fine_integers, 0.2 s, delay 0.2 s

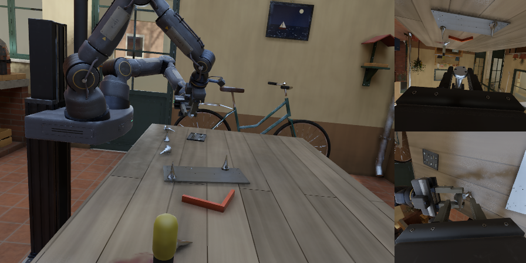R 445 -11 231, -15 53 -84, 23 -80 -55, 44. L 438 11 200, 26 -91 -32, 96 27 -1, 32. Base. Camera 498 -1214 415, -2 97 -23, 99 4 9
44464,-1069,23101,-25397,-3632,1091,4375,43798,1122,20011,11971,15928,-8693,3187,0,0,0

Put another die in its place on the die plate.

43970,419,20755,-25365,-3576,1150,4375,43772,1112,20045,11969,15918,-8700,2228,-1,-3,0
